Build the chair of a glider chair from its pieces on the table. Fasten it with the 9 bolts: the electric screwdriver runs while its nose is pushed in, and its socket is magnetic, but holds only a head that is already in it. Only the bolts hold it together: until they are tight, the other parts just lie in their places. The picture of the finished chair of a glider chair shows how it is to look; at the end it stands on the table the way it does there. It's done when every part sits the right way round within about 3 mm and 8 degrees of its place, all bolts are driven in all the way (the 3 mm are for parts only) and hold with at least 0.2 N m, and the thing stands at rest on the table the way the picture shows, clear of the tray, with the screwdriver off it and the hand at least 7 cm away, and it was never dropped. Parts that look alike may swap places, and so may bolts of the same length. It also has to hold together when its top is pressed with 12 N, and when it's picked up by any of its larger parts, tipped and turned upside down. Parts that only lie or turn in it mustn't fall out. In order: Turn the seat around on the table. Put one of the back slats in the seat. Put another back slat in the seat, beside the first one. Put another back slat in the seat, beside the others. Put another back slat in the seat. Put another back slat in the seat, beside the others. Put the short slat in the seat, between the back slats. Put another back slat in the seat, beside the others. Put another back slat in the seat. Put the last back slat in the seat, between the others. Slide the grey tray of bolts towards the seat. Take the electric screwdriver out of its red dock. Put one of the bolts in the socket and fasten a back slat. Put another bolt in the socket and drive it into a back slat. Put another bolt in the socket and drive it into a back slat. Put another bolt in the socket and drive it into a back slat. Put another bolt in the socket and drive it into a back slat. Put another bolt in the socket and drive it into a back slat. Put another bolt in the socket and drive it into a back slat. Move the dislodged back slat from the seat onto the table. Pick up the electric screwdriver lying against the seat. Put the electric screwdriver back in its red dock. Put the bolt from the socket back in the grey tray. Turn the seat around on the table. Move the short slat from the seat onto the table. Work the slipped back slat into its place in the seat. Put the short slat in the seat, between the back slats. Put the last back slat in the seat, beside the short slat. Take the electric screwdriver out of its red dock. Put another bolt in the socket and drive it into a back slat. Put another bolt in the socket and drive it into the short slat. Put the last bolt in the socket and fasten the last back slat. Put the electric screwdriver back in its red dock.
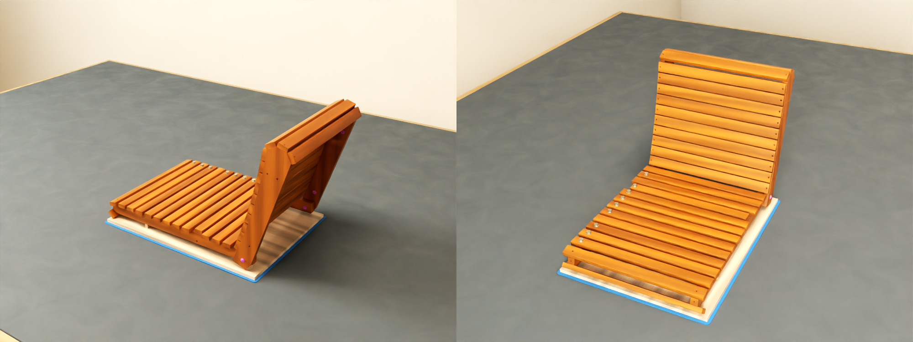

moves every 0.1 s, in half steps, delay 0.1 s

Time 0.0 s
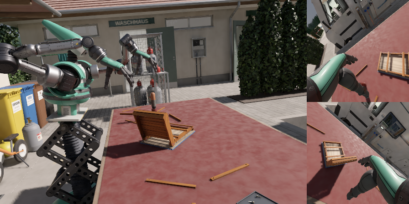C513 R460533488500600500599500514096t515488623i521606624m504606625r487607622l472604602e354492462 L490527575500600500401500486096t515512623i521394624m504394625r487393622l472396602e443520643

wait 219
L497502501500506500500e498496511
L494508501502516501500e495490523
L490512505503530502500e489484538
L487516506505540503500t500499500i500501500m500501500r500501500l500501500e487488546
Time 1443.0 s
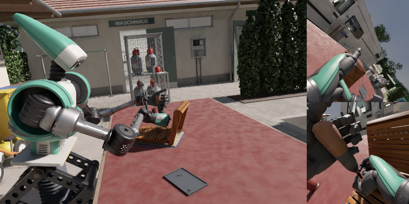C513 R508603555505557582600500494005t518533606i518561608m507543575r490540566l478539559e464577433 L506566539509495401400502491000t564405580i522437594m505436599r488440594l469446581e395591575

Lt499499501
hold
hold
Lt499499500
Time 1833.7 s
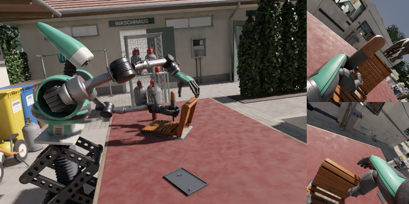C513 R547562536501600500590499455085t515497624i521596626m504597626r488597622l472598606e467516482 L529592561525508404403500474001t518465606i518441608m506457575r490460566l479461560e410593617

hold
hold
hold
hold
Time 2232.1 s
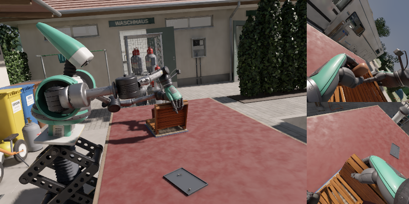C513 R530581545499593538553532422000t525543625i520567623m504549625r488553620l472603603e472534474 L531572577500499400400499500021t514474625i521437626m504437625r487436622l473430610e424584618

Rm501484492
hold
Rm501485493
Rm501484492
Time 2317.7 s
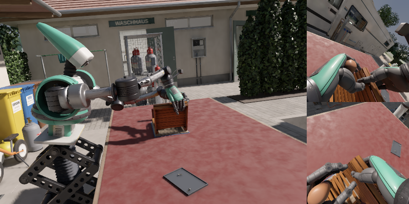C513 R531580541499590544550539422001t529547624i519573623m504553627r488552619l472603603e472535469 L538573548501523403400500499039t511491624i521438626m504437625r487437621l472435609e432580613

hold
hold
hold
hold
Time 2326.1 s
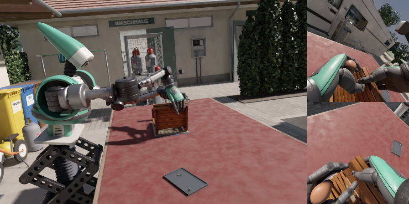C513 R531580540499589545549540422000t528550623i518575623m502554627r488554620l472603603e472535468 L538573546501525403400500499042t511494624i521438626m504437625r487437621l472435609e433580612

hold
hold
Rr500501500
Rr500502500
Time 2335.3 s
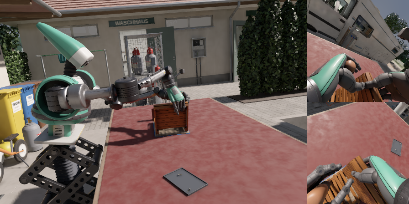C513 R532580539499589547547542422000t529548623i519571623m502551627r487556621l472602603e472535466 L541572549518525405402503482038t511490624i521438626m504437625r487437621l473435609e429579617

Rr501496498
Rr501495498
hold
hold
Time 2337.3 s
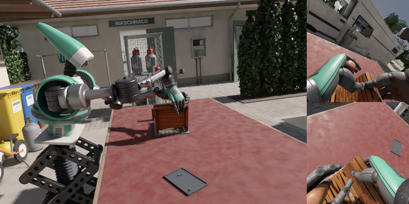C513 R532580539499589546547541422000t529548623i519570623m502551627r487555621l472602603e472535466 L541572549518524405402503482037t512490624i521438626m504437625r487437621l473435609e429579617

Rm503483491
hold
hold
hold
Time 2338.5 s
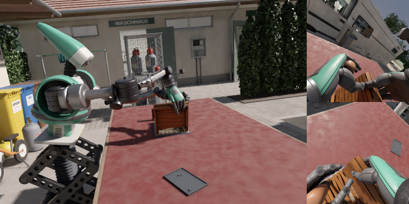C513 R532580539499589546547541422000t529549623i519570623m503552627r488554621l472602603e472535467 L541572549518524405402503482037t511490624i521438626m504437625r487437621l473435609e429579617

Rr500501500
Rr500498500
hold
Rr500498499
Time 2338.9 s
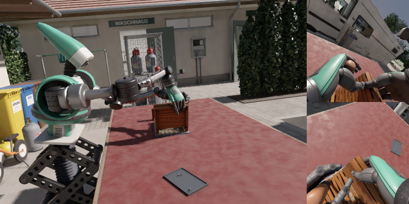C513 R532580539499589546547541422000t529548623i519571623m503552627r488554620l472602603e472535467 L541572549518524405402503482035t512488624i521438626m504437625r487437621l473434609e429579617

Rr500504501 L497504493499504502500
L493504496499510502500
Rr500501501 L492504497499512502500
Rr500496499 L492506497500512500500
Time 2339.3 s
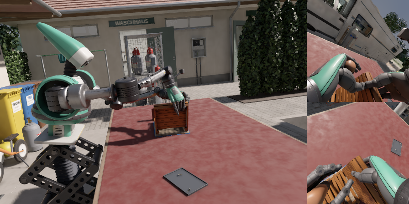C513 R532580539499589546547541422000t529548623i519570623m503551627r488555621l472602603e472535467 L540572549515524404401502485038t512491624i521438626m504437625r487437621l473435609e430579616

L495506497
Rr500501500
Rr500505502
hold
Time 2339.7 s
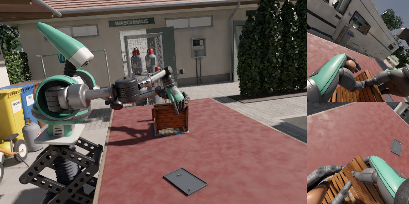C513 R532580539499589546547542422000t529548623i519570623m503552627r488552620l472602603e472535467 L540572550510525404401502490034t513487625i521438626m504437625r487437621l473435609e430579615

Rr500500499 L497504493
Rr500498499
Rr500497498
Rr500497499
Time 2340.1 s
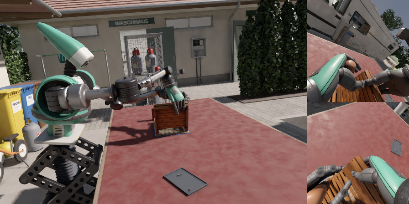C513 R532580539499589546547541422000t529548623i519570623m503551627r488555620l472602603e472535467 L540572550510524404401502490033t513485625i521438626m504437625r487437621l473435609e430579615

hold
hold
Rr500501501
Rm502484490r500502501
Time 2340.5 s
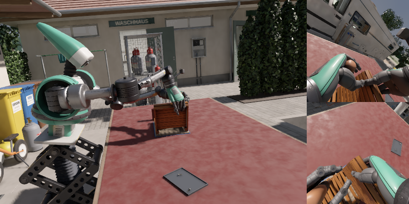C513 R532580539498588547547542423000t529548623i519570623m503552627r488552619l472602603e472535467 L539572550510525404401502490032t513484625i521438626m504437625r487437621l472434609e430579616

Rm502482490r500502501
Rr500502501
Rr500501500
L498502492499502502500
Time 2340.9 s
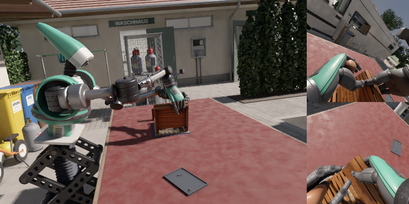C513 R532580539498589546547541422000t529549623i519570623m504552627r488554621l472602603e472535467 L539572550510525404401503490030t513483625i521438626m504437625r487437621l473435609e430579616

Rr500499500 L498504496501504503500
Rr500498499 L497504498501510503500
L494504501501512503500
Rr500501500 L494504501501512503500
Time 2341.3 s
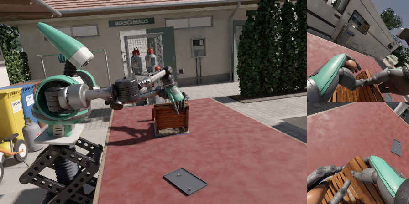C513 R532580539498589546547542422000t529548623i519570623m504552627r488553621l472602603e472535467 L539572550507525403400502493029t514482625i521438626m504437625r487437621l473435609e431579615

Rr500501500 L494504501501508503500
Rr500499500
hold
hold
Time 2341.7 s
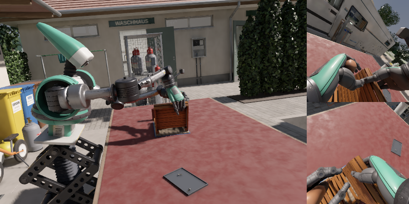C513 R532580539498589546548541422000t529548623i519570623m504551627r488553620l472602603e472535467 L538573551502525403400501499028t513481625i521438626m504437625r487437621l472434609e432579614

Rt493539474m501484491r500502501
Rt493540475m502482491r500503501
hold
Rr500501500
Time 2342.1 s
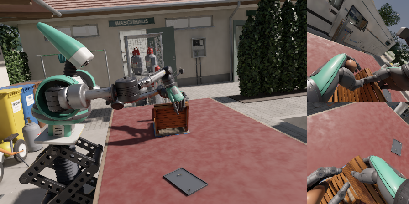C513 R532580540498589546548541422000t529548623i519569623m504551627r488554620l472602603e472535467 L538573551502526403400501498028t513481625i521438626m504437625r487437621l472434609e432578615

Rt494540474r500497499
Rr501495498 L499502494498502499500
hold
Rr501499500
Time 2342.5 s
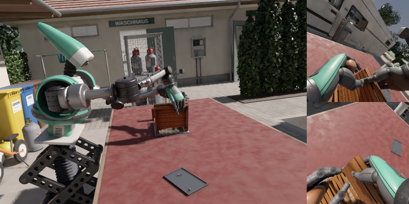C513 R532580540499589546548541422000t529548623i519570623m502551627r487554620l472602603e472535467 L538573551502526403400500498028t513480625i521438626m504437625r487437621l472434609e432578615

Rm503484491r500499500 L499504494
L497502498499506502500
Rr500499500 L494502501499512502500t503481500
Rr500501500 L495500504499514502500
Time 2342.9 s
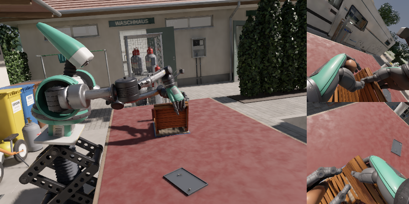C513 R531580540498589546548541423000t529548623i519570623m503551627r488553620l472602603e472535467 L538573551500526403400500500035t512487624i521438626m504437625r487437621l473435609e432578614

Rm502483491r500503501 L495500504500512500500
hold
Rr500499500
Rr500497499 L500500500497500501500
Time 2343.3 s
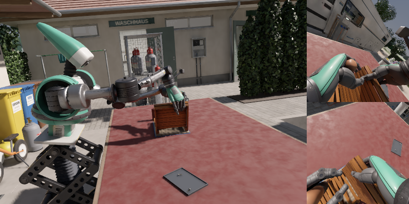C513 R532580540498589546548541423000t529548623i519569623m503551627r488555621l472602603e472535467 L537573552493526404400499508022t515475625i521438626m504437625r487437621l472434609e434577613

Rr500498499
Rr500501500 L498502499
Rt494540474m502485491
Rm502483490r500501500
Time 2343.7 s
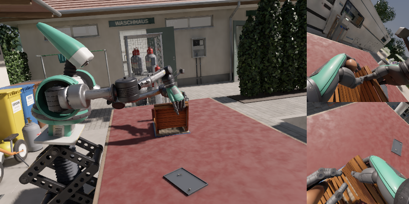C513 R532580540498588547548542423000t529548623i519569623m503551627r488553620l472602603e472535467 L537573552493525404400500507021t515473625i521438626m504437625r487437621l472434609e434577613

Rm502483491r500498499
Rt494539474m502487492
Rt493540474m502483491 L499500497
hold
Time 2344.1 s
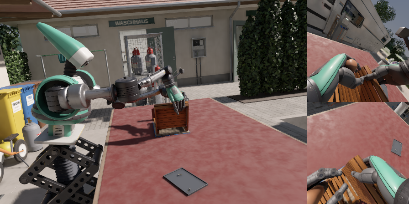C513 R531580540498589546548541423000t529548623i519569622m504551626r488553620l472602603e472535467 L537573553493525404400500507024t515476625i521438626m504437625r487437621l472434609e434577613

Rr500501500
Rt494540474
hold
Rr500498500
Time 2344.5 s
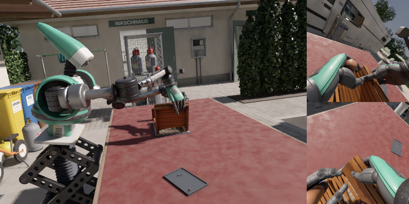C513 R532580540498589546548541423000t528547623i519568622m504551626r488553620l472602603e472535467 L537573553493525404400500508023t515476625i521438626m504437625r487437621l472434609e434577613

hold
hold
Rr500503501
Rt494539474m502487492r500505502
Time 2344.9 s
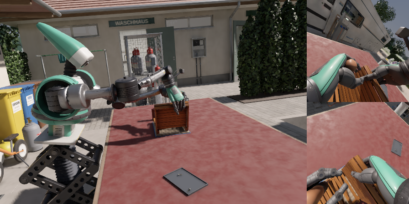C513 R532580540498589546548541423000t529547623i519569623m504551626r488551620l472602603e472535467 L537573552493525404400500508023t514475625i521438626m504437625r487437621l472434609e434577613

Rt494540474m502483491
Rr501500500
Rr501501500
Rr501497499 L499502497
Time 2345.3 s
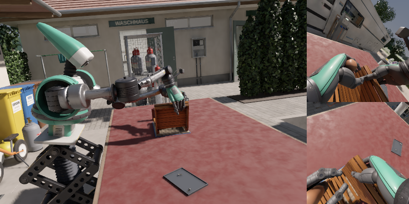C513 R531580540498589546548541423000t529547623i519569622m502550626r487557622l472603603e472535467 L537573553493525404400500508023t514475625i521438626m504437625r487437621l472434609e434577613

Rr501494498
hold
Rm502486492r500498499
Rm502484491r500501500
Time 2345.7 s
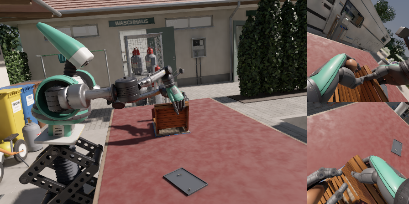C513 R531580540498588547548542423000t529547623i519568622m503550626r488554621l472603603e472535467 L537573552493525404400500508022t515474625i521438626m504437625r487437621l472434609e434577613

Rt494541474
Rr500501500
Rr500498499
Rr500497499
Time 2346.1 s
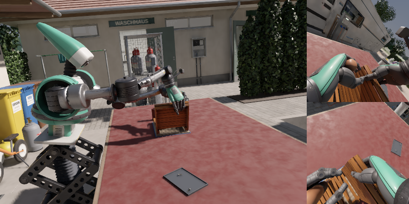C513 R531580540498589546548541423000t529547623i519568622m504551626r488554620l472603603e472535467 L537573553493525404400500508022t515475625i521438626m504437625r487437621l472433609e434577613

hold
Rr500499500 L499500497
Rr500502501
Rr500503501
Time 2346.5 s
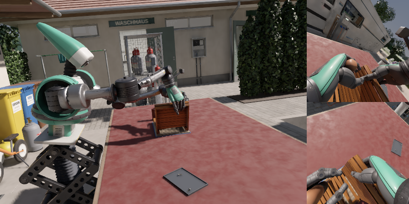C513 R531580540498589546548541423000t529547623i519569623m504551626r488552619l472603603e472535467 L537573553493525403400500508022t515474625i521438626m504437625r487437621l472434609e434577613

hold
Rt494540474m501484491r500501500
Rt494540474m501482491r500498499
Rr500497499
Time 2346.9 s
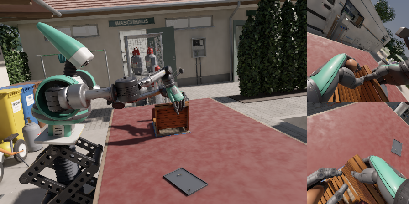C513 R531580540498589546548541423000t529547623i519568622m504552626r488554620l472603603e472535467 L537573553493525403400500508023t515475625i521438626m504437625r487437621l472434609e434577613

hold
Rr500499500
Rr500502501
Rr500503501
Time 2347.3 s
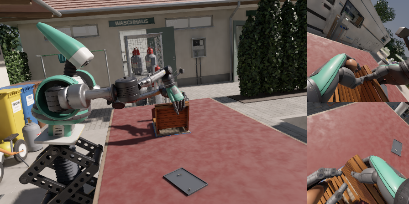C513 R532580540498588547548542423000t529547623i519568622m504551627r488552620l472603603e472535467 L537573553493525403400500508022t515474625i521438626m504437625r487437621l472434609e434577613

hold
Rr500501500
Rr500498499
Rr500497499
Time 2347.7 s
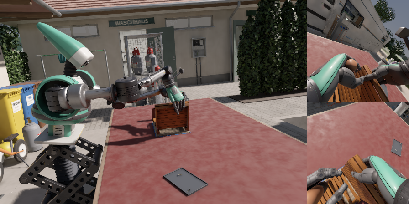C513 R532580540498589546548541423000t529546624i519569623m504551627r488554620l472603603e472535467 L537573552493525403400500508022t515474625i521438626m504437625r487437621l472434609e434577613

hold
Rr500500501
Rr500502501
Rr500504501
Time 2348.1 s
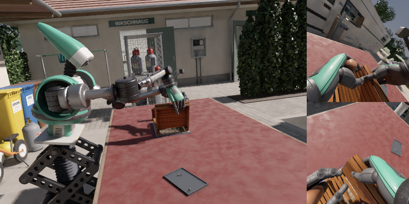C513 R532580540498589546548541423000t528547623i519568622m504551627r488552620l472603603e472535467 L537573552493525404400500508023t514476625i521438626m504437625r487437621l472434609e434577613

hold
Rr499500500
Rr500496499
hold
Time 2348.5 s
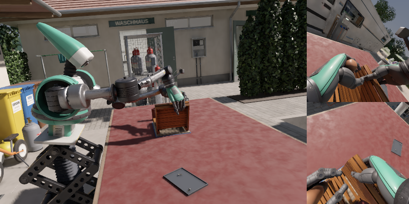C513 R531580540498588547548542423000t528547623i519568623m504552627r488555621l472603603e472535467 L537573553493525404400500508024t514476625i521438626m504437625r487437621l472434609e434577613

Rr501500500
Rr500504501
hold
Rr499500500
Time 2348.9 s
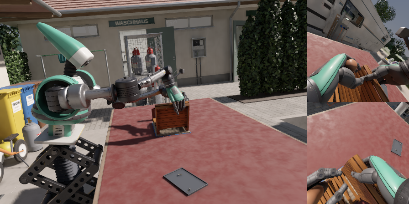C513 R532580540498588547548542423000t528547623i519568622m504551627r488553620l472603603e472535467 L537573553493525404400500508025t515477625i521438626m504437625r487437621l473434609e434577613

Ri501488498r500496499
hold
Rr501500500
Rr500504501
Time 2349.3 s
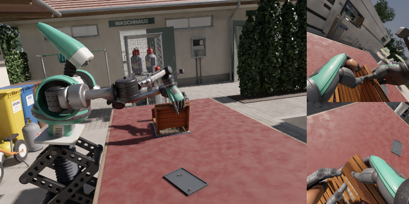C513 R532580540498589546548541423000t529546624i519569623m504551627r488552620l472603603e472535467 L537573553493525403400500508021t515473625i521438626m504437625r487437621l473434609e434577613

hold
Ri501486497r499500500
Rr500496499
Rm501484491
